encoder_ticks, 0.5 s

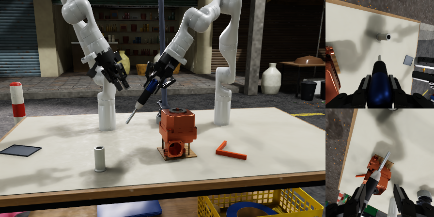R joints -42 24 -48 89 -11 73 -57, 479 -252 318, -1 48 -88, -85 -47 -25, 50. L joints 22 31 -21 76 -20 54 -29, 480 -133 308, 0 -57 -82, 0 -82 57, 32. Camera 1592 -265 513, -96 15 -25, 16 99 0
1566,2327,1498,3066,1923,2875,1394,50,2299,2406,1813,2916,1816,2657,1723,32

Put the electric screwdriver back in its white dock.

1606,2309,1564,3087,1820,2862,1132,50,2298,2405,1812,2917,1815,2656,1725,22
